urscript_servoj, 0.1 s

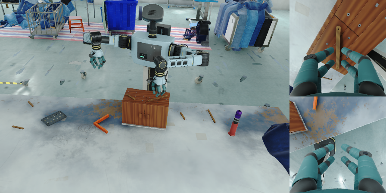R joints 96 69 -71 115 -77 111 -41, 404 -291 1059, -1 1 -100, 0 -100 -1, 16, tips 19 -16 131, 19 16 131, -19 16 131, -19 -16 131. L joints 109 48 -100 100 -77 92 -79, 480 199 1004, -1 0 -100, -65 -76 0, 16, tips 19 16 131, 19 -16 131, -19 -16 131, -19 16 131. Torso joints 656. Base. Camera 1720 537 1832, -78 -27 -56, -36 93 5
servoj([1.6725, 1.2019, -1.2371, 2.0018, -1.3442, 1.9403, -0.7209]) # right
rq_move(218) # right
set_thumb([0.019, -0.016, 0.131]) # right
set_index([0.019, 0.016, 0.131]) # right
set_middle([-0.019, 0.016, 0.131]) # right
set_ring([-0.019, -0.016, 0.131]) # right
servoj([1.9096, 0.8391, -1.7452, 1.7500, -1.3359, 1.6096, -1.3804]) # left
rq_move(218) # left
set_thumb([0.019, 0.016, 0.131]) # left
set_index([0.019, -0.016, 0.131]) # left
set_middle([-0.019, -0.016, 0.131]) # left
set_ring([-0.019, 0.016, 0.131]) # left
set_torso([0.656])
set_base([0.000, 0.000, 0.0000])

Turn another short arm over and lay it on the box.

servoj([1.6796, 1.2005, -1.2323, 2.0200, -1.3352, 1.9453, -0.6995]) # right
set_middle([-0.019, 0.017, 0.131]) # right
servoj([1.9148, 0.8622, -1.7434, 1.7734, -1.3363, 1.6093, -1.3790]) # left
rq_move(217) # left
set_ring([-0.019, 0.017, 0.131]) # left
set_base([-0.022, 0.022, -0.0002])
